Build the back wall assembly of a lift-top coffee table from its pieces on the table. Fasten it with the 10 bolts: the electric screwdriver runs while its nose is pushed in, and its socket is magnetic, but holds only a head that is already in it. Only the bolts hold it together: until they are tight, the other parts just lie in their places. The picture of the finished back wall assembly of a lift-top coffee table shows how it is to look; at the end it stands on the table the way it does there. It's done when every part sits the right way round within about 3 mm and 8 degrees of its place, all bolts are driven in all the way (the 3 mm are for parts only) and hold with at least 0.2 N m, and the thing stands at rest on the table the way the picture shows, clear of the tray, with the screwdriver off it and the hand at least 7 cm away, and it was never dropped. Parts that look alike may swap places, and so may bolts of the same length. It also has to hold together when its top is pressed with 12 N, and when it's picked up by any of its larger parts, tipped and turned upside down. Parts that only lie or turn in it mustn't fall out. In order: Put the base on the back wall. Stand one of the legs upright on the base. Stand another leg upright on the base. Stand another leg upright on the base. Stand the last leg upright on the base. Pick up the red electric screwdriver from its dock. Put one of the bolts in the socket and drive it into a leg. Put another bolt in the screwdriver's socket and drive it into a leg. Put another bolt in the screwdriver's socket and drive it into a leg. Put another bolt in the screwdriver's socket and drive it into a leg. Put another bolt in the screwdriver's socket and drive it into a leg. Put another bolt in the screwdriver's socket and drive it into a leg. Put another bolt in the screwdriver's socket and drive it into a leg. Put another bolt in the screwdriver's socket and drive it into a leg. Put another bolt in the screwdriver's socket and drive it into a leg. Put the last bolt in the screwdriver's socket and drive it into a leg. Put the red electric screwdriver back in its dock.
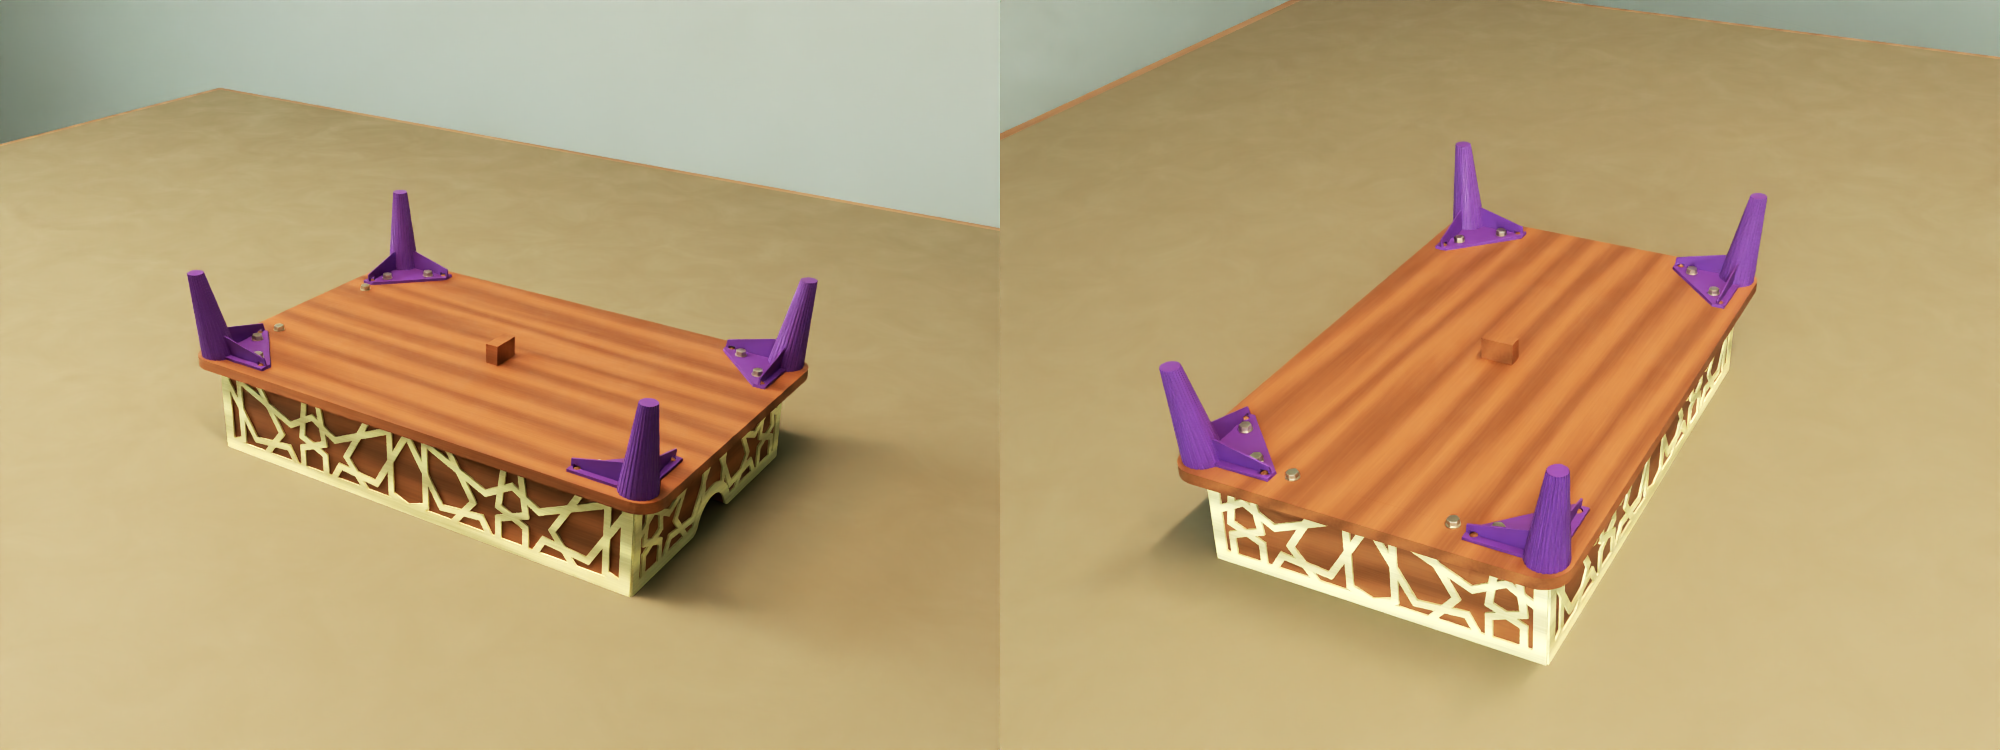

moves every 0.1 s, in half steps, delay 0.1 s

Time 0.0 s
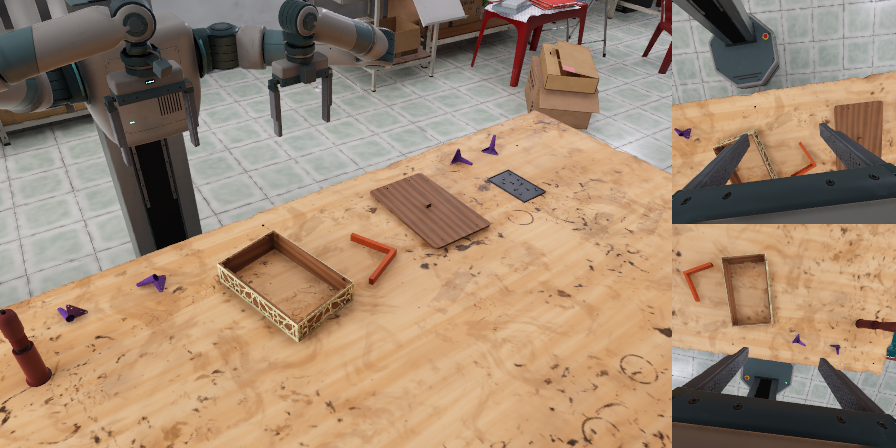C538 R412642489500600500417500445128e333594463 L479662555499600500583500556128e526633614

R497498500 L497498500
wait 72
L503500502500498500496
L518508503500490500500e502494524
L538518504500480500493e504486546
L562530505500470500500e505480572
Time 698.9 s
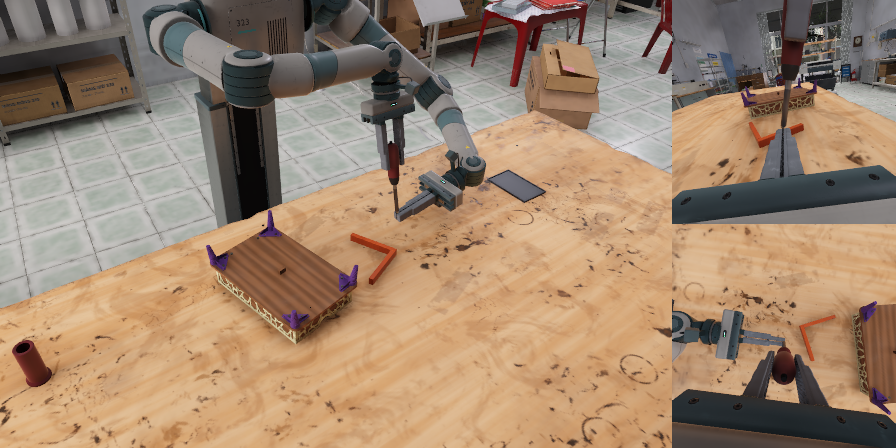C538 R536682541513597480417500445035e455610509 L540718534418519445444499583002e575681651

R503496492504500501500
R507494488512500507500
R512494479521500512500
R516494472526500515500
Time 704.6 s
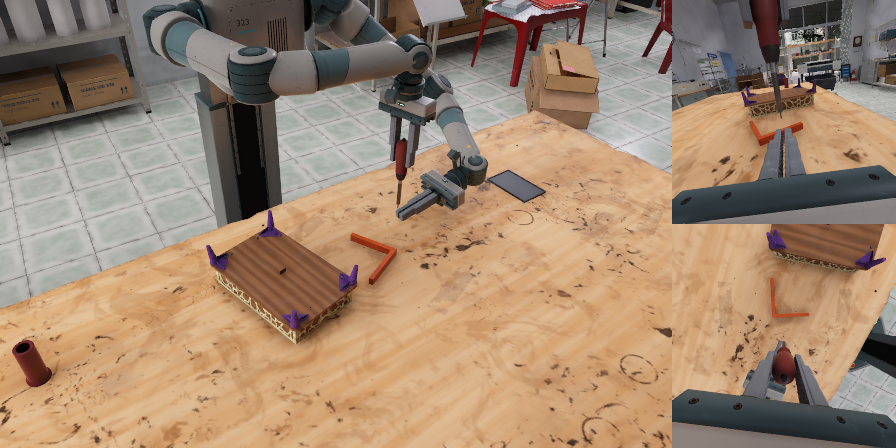C538 R540675534500600500425500566035e458609511 L542718536418519445444499583004e576681652

hold
L502498504
hold
hold
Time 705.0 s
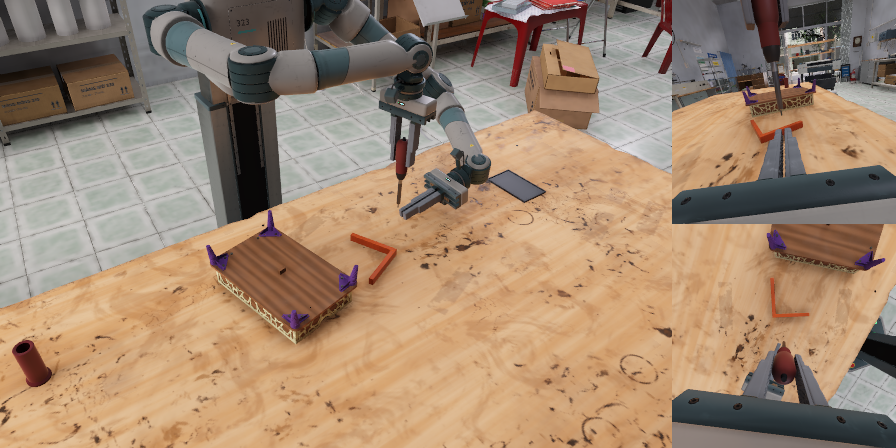C538 R540675534500600500425500566035e458609511 L544717537418519445444499583004e576681653

hold
hold
hold
hold
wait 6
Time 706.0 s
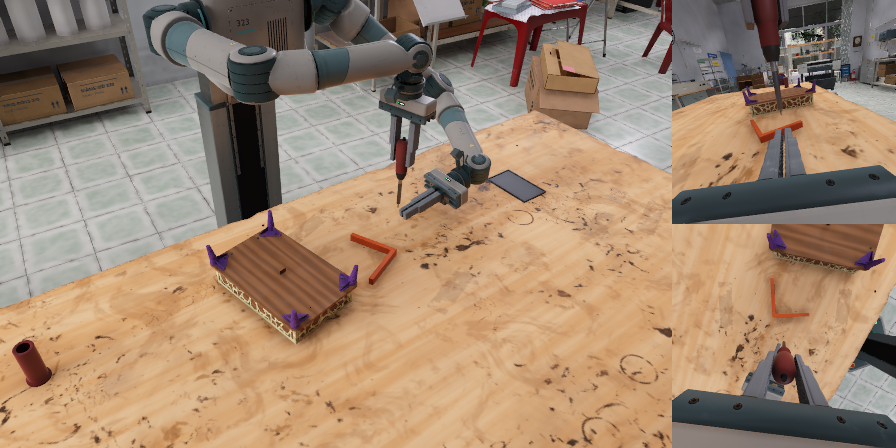C538 R540675534500600500425500566035e458609511 L544717537418519445444499583004e576681653

hold
hold
hold
hold
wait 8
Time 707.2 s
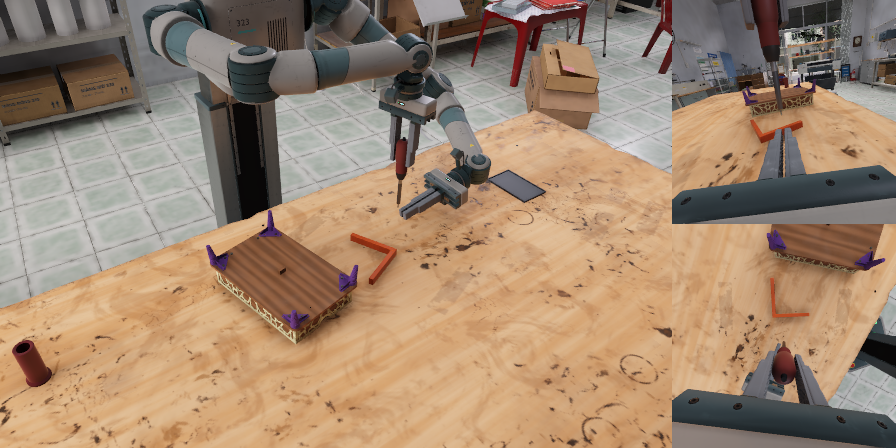C538 R540675534500600500425500566035e458609511 L544717537418519445444499583004e576681653

hold
hold
hold
hold
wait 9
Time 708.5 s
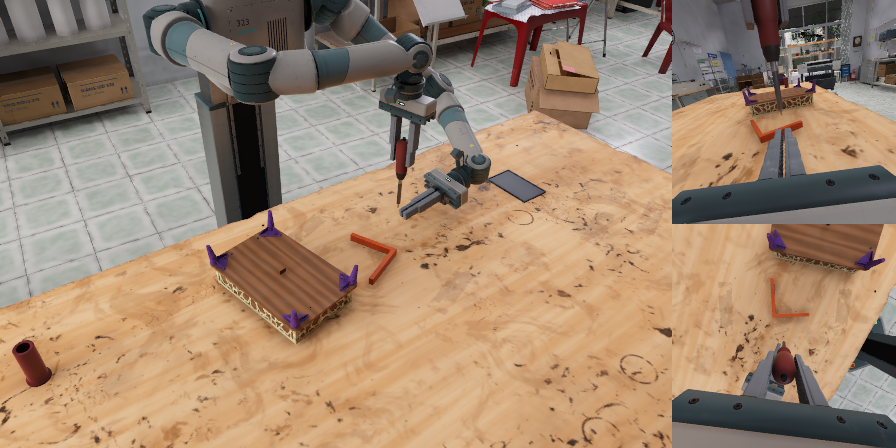C538 R540675534500600500425500566035e458609511 L544717537418519445444499583004e576681653

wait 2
R493484499 L504490505
R484462498 L516476512
R461450492500498500500 L531456522500500500514
R430454486 L545438533
R399468480500496500500 L553428539500500500523
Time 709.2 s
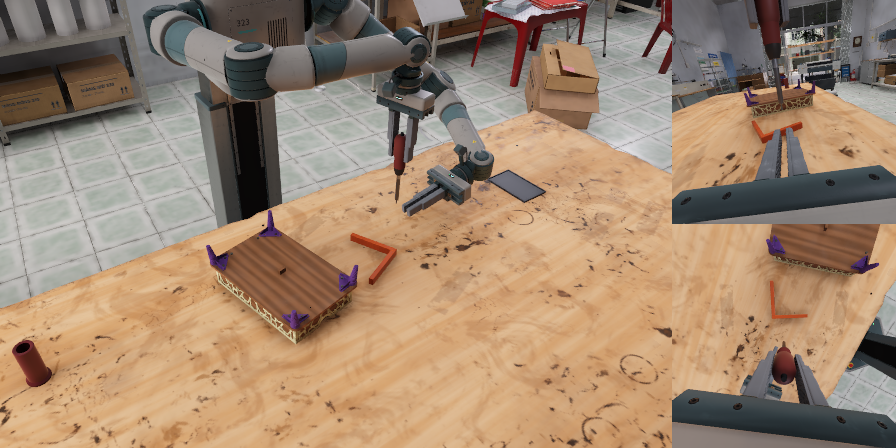C538 R538671534500600500425500566035e457607511 L547714538418519445444499583018e577679654

R381484474 L558422543
R372494472500496500500 L553440539500500500508
R370500472502496501500 L541472532
R368502474502496501500 L527498521
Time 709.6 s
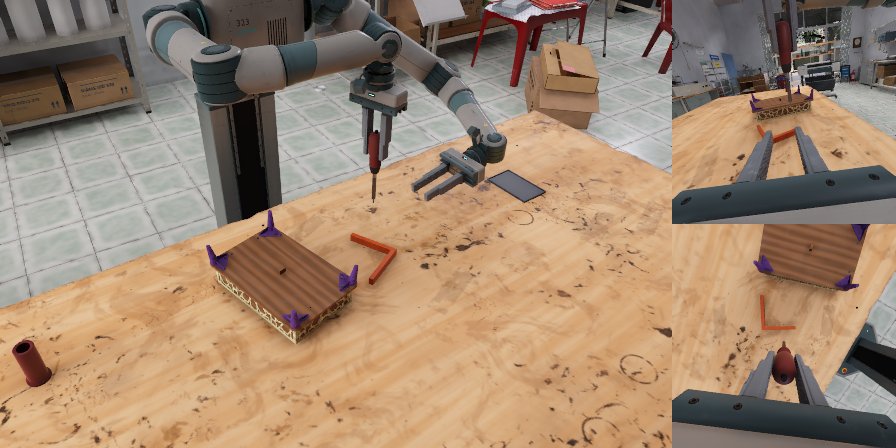C538 R521668530500600499424501564035e443605502 L556704544419519445444499583040e582673660

R367504473502496501500
R365504471
R365504471502496501500
R367502473
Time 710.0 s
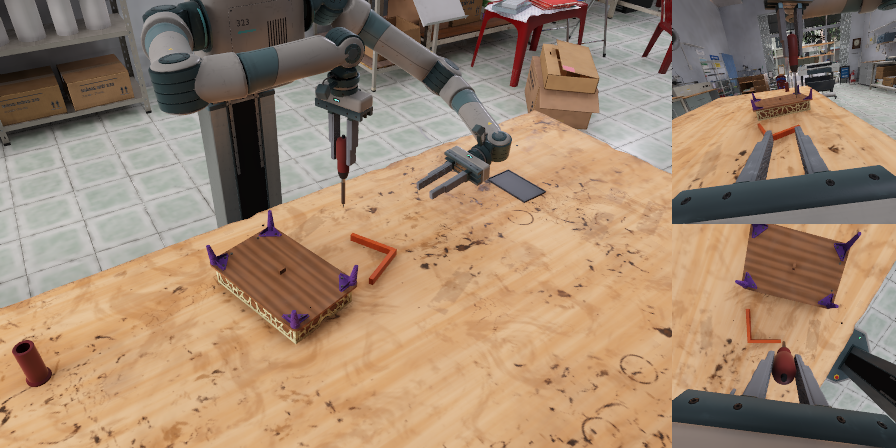C538 R502669526501600500422501563035e425606494 L558705546418519445444499583040e582672661

R367502473500496503500e374504476
R365504471499496502500 Le501500493
R363504467499496502500
R363502467500496500500 L499496502
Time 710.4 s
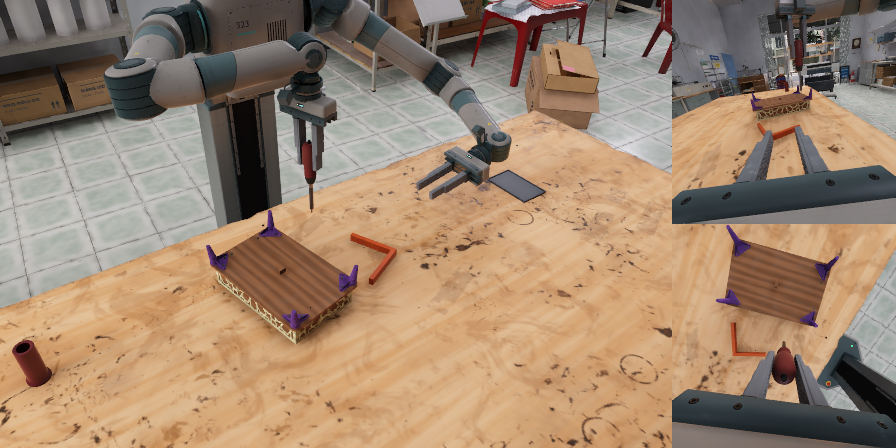C538 R482670521500600500421500561035e406607490 L558705546418519445444499583040e583673661

R364504470502496501500
R376512474
R396524480
R424538487
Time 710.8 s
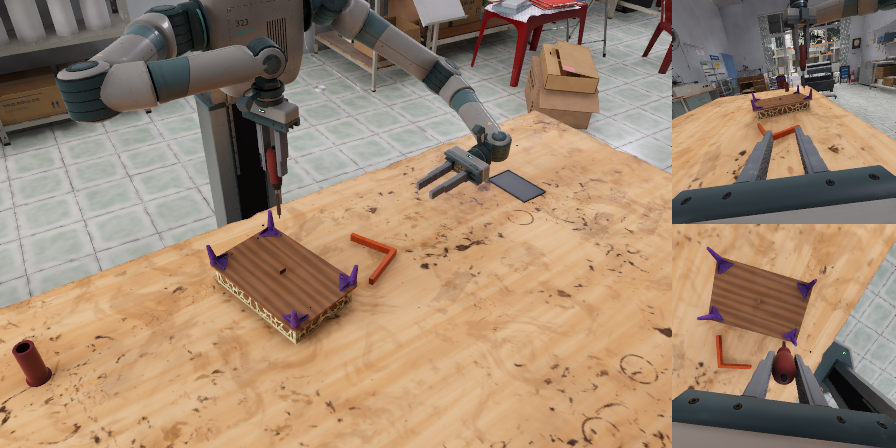C538 R462671517500600500420500560035e384608489 L558705546418519445444499583040e583672661

R455552493
R478548498
R492534501500498500500
hold
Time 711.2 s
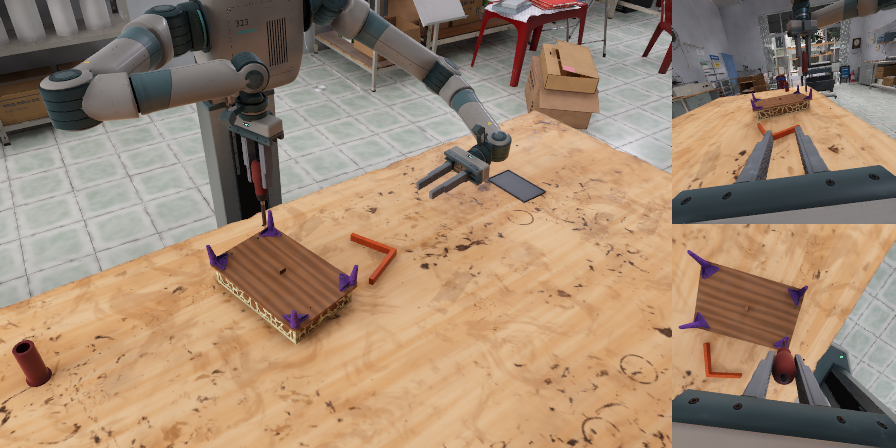C538 R455679515500600500420500560035e374613490 L558705546419519445444499583040e583672661

hold
hold
hold
hold
hold
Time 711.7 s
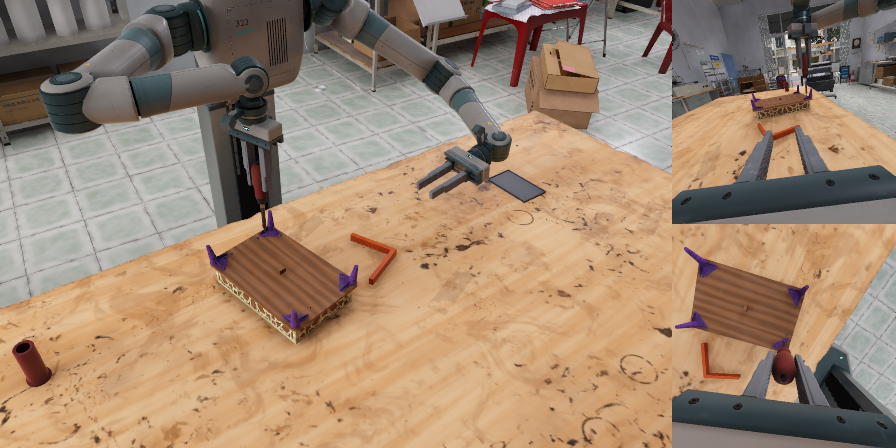C538 R455680515500600500419500559035e374614490 L558705546418519445444499583040e583672661

hold
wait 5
R497502500
R496506499
R494510501
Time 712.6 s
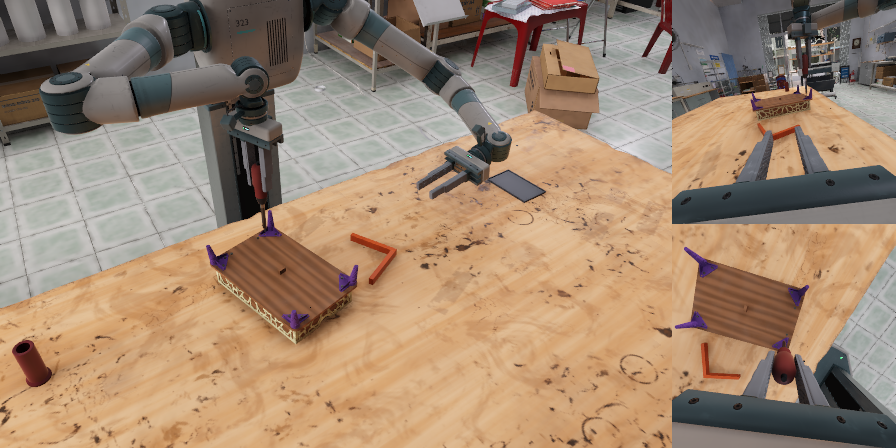C538 R455680515500600500419500559035e374614490 L558705546418519445444499583040e583672661

R494510501
R496508502
R498506503
R498506503
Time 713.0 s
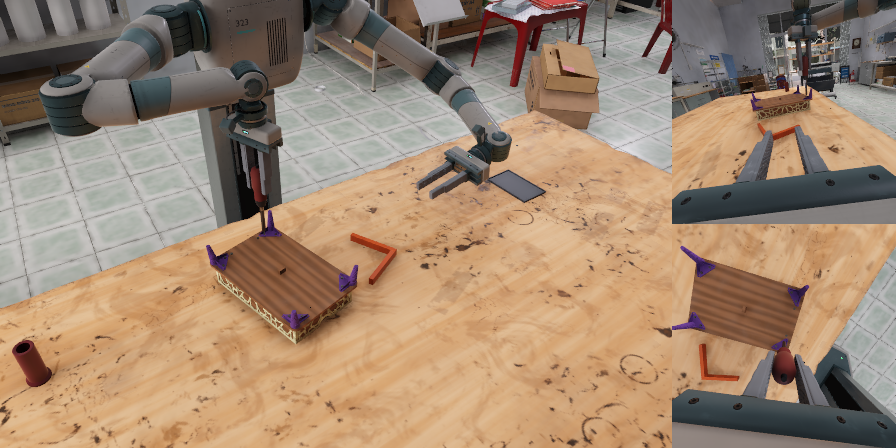C538 R454682515500600500419500559035e373615490 L558705546418519445444499583040e583672661

R499496502
hold
hold
hold
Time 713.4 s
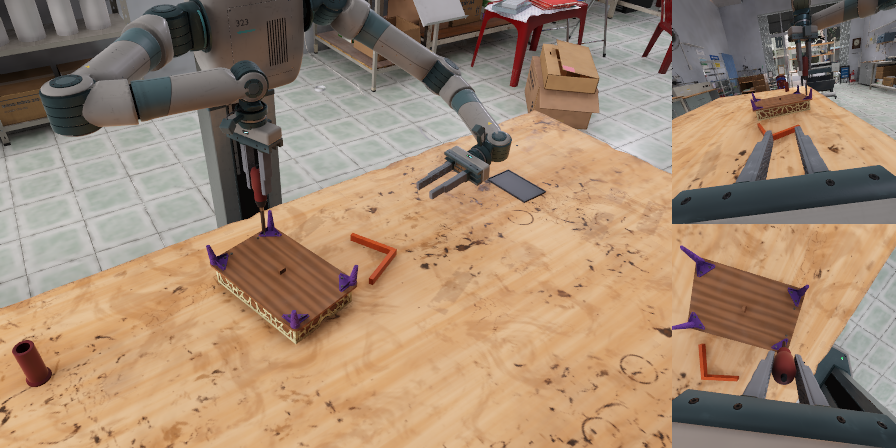C538 R454682515500600500419500559035e373616490 L558705546418519445444499583040e583672661

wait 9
R499498504
R499496504
hold
R499498504
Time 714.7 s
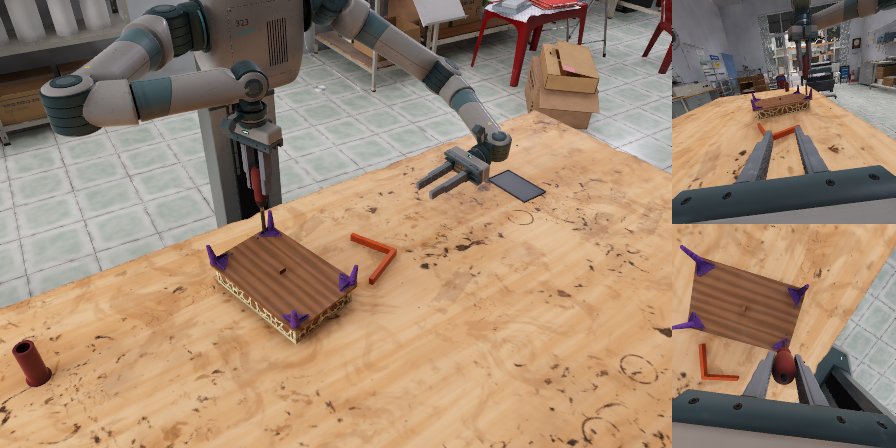C538 R455682515500600500419500559035e373616490 L558705546418519445444499583040e583672661

R498500503
R498504503
R497504500
R499506502
R499504502
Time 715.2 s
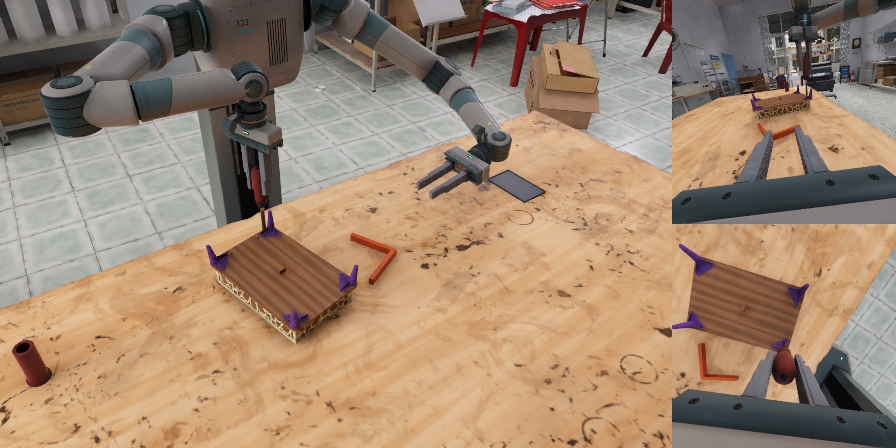C538 R455683516500600500419500559035e374616490 L558705546418519445444499583040e583672661

R499506502
R499504502
R497504500
R499496502
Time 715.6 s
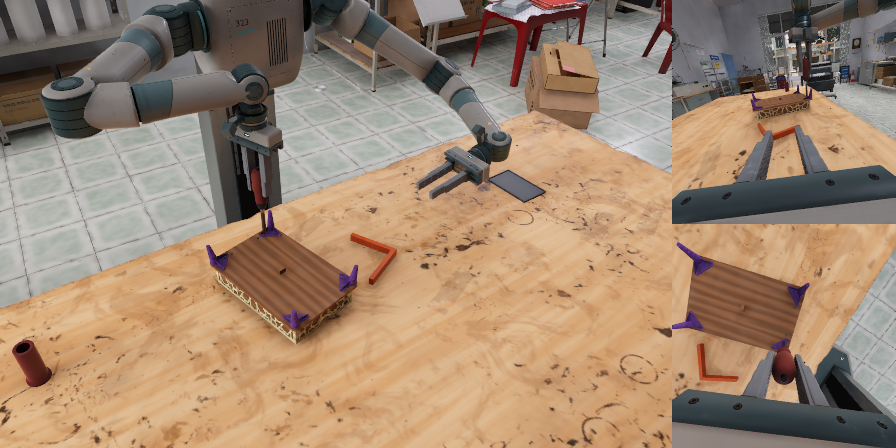C538 R455684516500600500419500559035e374617490 L558705546418519445444499583040e583672661

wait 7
R497498500
hold
hold
R497498500
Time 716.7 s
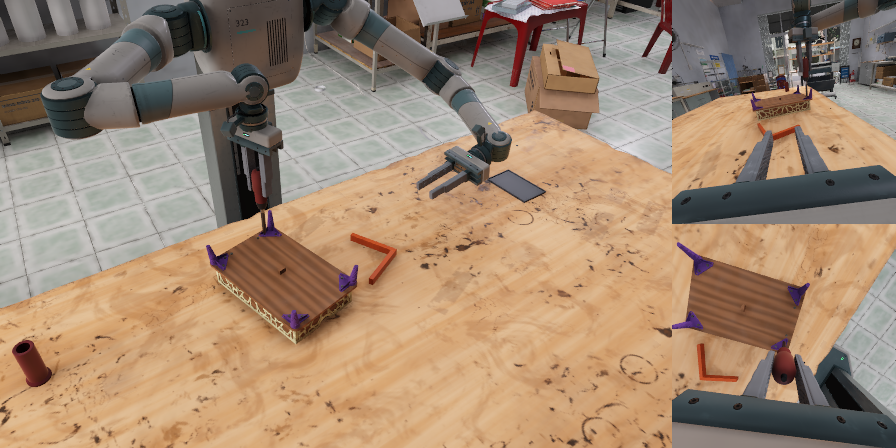C538 R455684516500600500419500559035e374617490 L558705546418519445444499583040e583672661

R497500500
R497502500
hold
R499504502
hold
R499506502
hold
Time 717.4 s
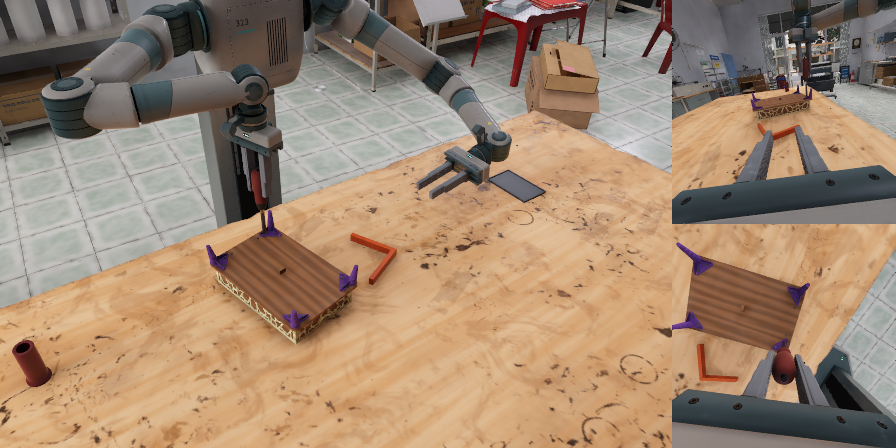C538 R455684516500600500419500559035e373617490 L558705546418519445444499583040e583672661

hold
R497506500
hold
hold
hold
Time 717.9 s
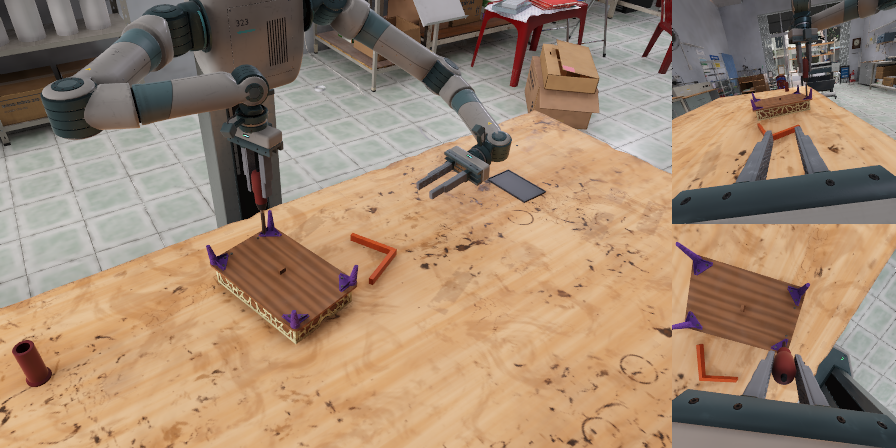C538 R454685516500600500419500559035e374617490 L558705546418519445444499583040e583672661

hold
hold
hold
hold
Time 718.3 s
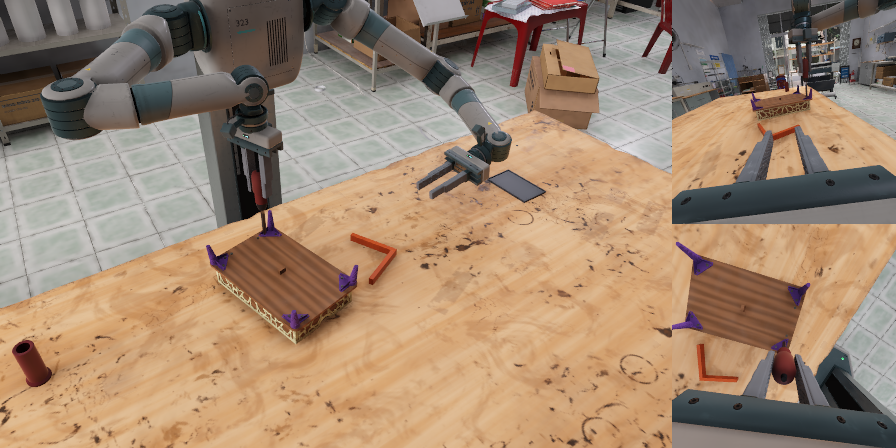C538 R455685515500600500419500559035e373617490 L558705546418519445444499583040e583672661

hold
hold
hold
R497506500
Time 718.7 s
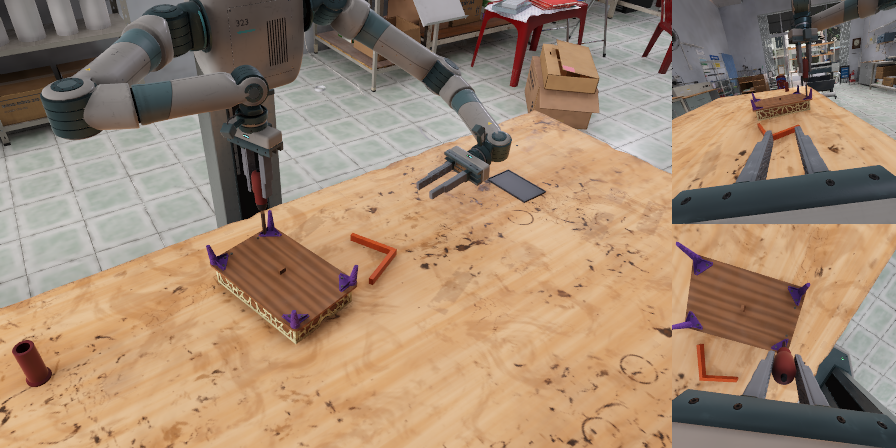C538 R455685515500600500419500559035e373617490 L558705546418519445444499583040e583672661

hold
hold
hold
hold
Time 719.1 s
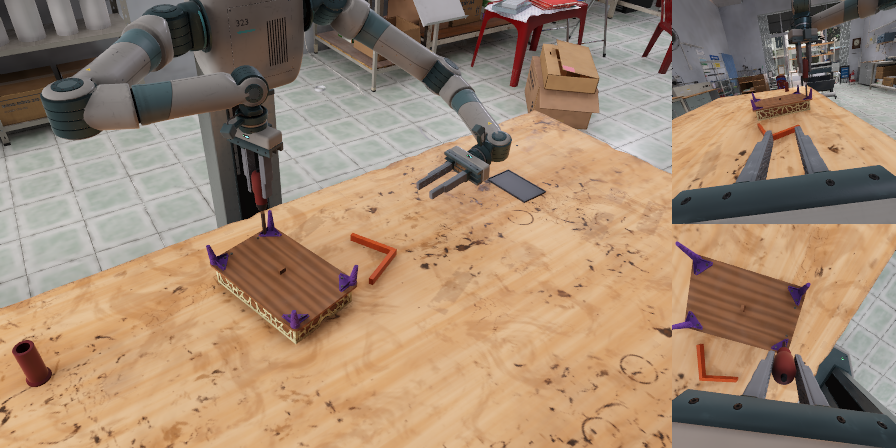C538 R455685515500600500419500559035e373617490 L558705546418519445444499583040e583672661

hold
hold
Re503514500
hold
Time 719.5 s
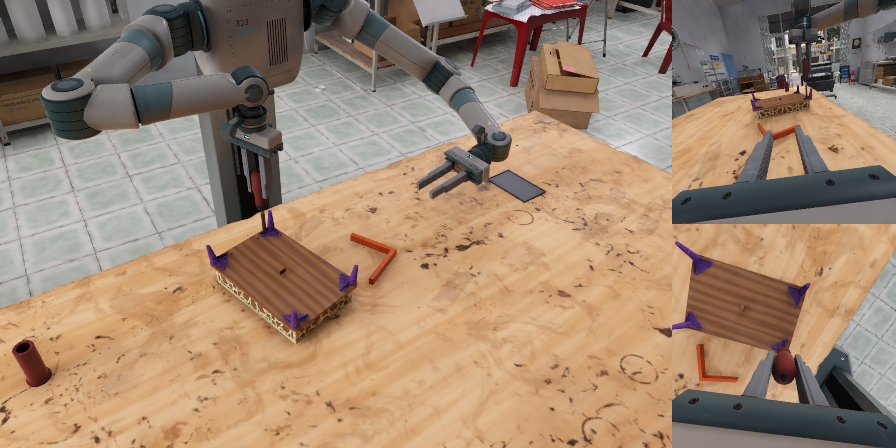C538 R455685515500600500419500559035e373618490 L558705546418519445444499583040e583672661

hold
R496506502
hold
hold
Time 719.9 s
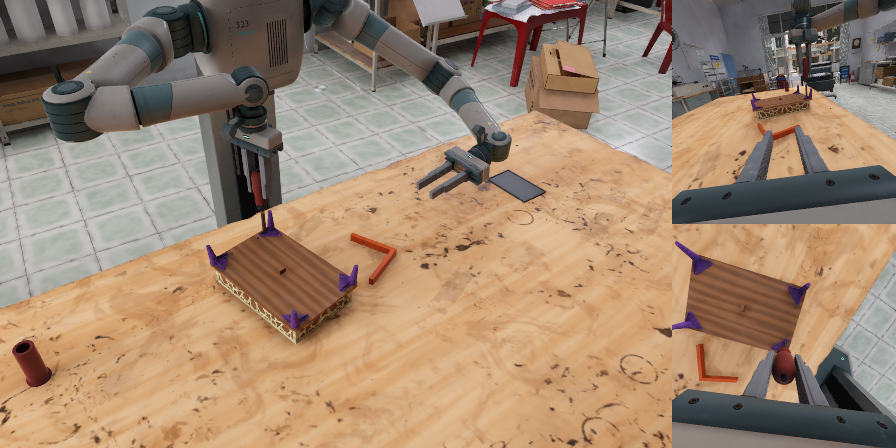C538 R455685515500600500419500559035e373619490 L558705546418519445444499583040e583673661

hold
hold
hold
R497506500
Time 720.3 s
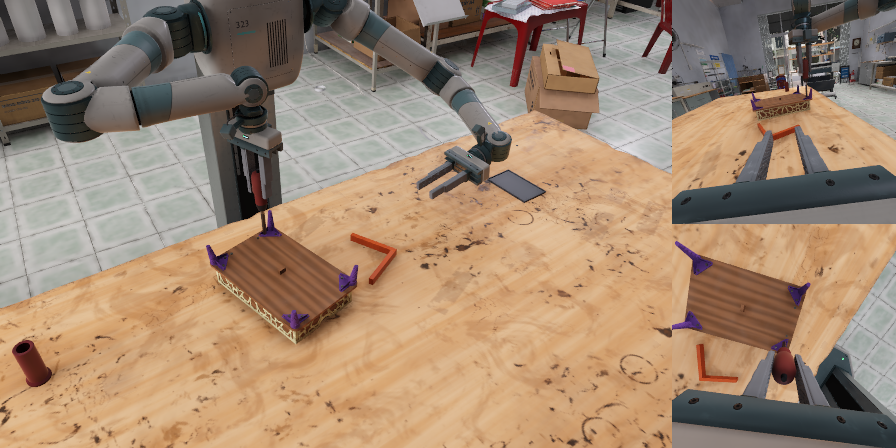C538 R455685515500600500419500559035e373619490 L558705546418519445444499583040e583673661

hold
hold
hold
hold
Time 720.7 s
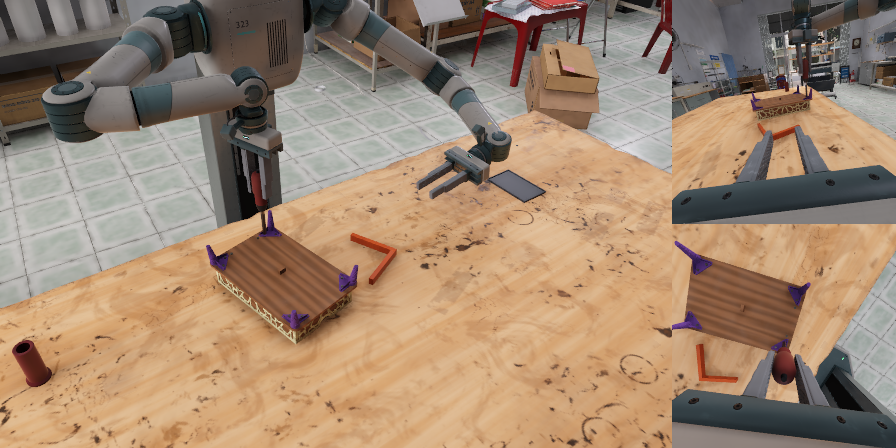C538 R455685515500600500419500559035e373619490 L558705546418519445444499583040e583673661

hold
R496506502
hold
hold
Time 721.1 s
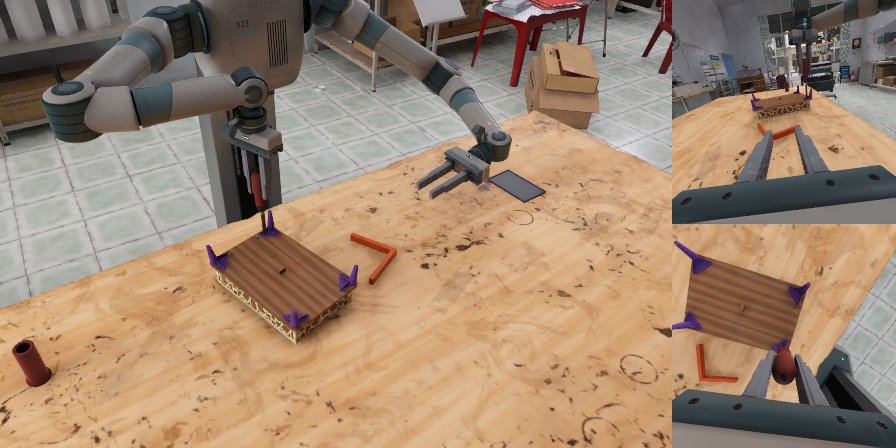C538 R455686515500600500419500559035e373619490 L558705546418519445444499583040e583673661

hold
R497506500
hold
hold
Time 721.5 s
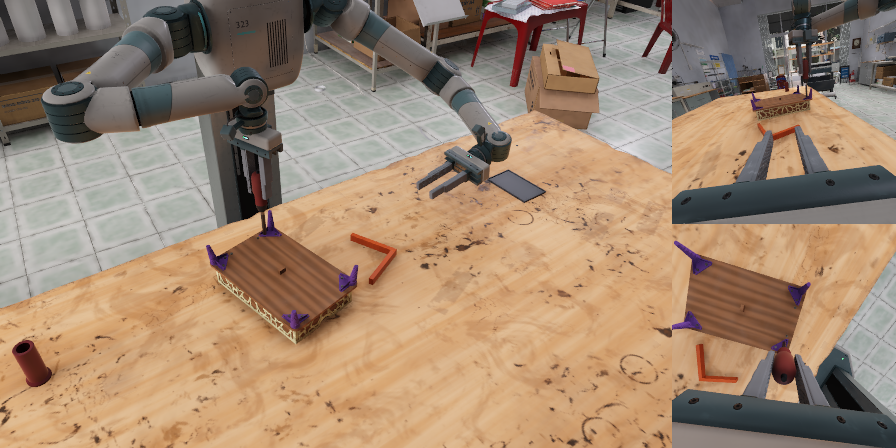C538 R454686515500600500419500559035e373619490 L558705546418519445444499583040e583673661

hold
hold
hold
R496506502
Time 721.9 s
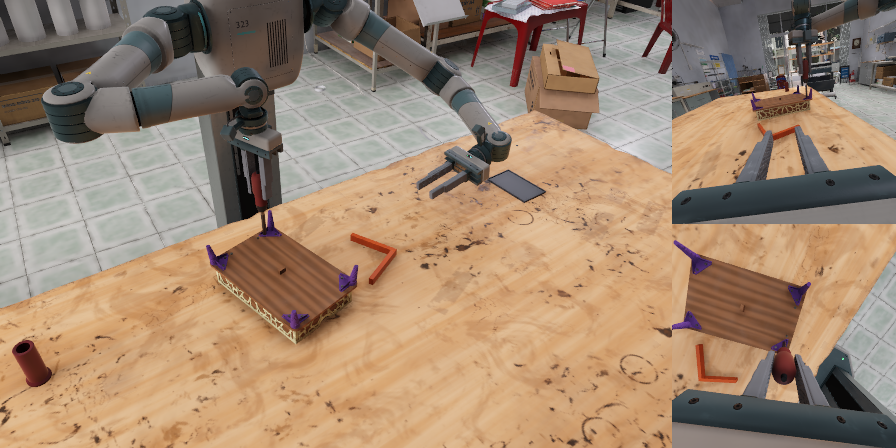C538 R455686515500600500419500559035e373619490 L558705546418519445444499583040e583673661

hold
hold
hold
hold
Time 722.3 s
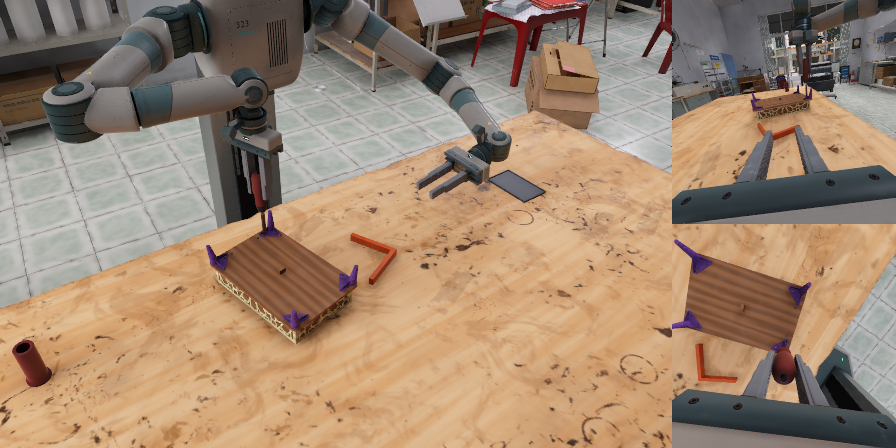C538 R455686515500600500419500559035e373619490 L558705546418519445444499583040e583673661

R497506500
hold
hold
hold
hold
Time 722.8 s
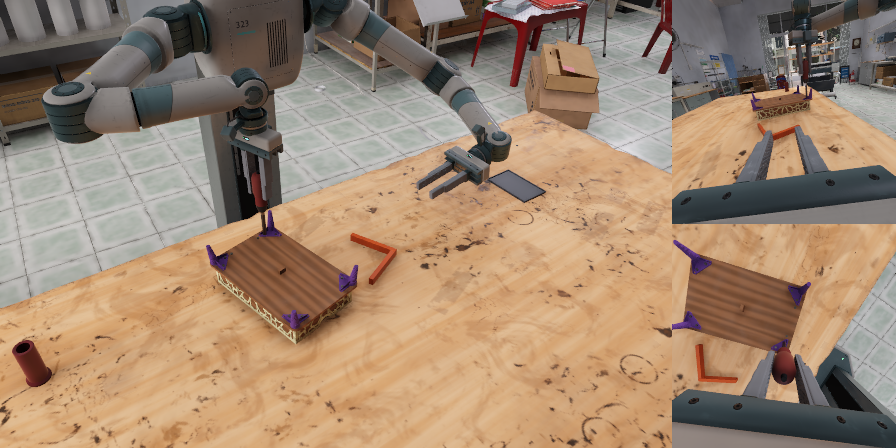C538 R455686515500600500419500559035e373620490 L558705546418519445444499583040e583673661

hold
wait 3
R497500500
R496496499
R502494491507500508500
